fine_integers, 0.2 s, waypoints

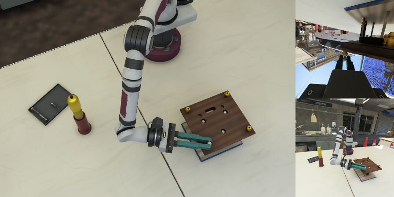R 488 -93 137, 56 83 -1, -83 56 1, 11. Camera 719 -395 1005, -45 21 -87, 43 90 0
48837,-9253,13668,-7583,14514,7673,1062

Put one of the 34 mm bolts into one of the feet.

48837,-9253,13569,-7585,14514,7672,2562
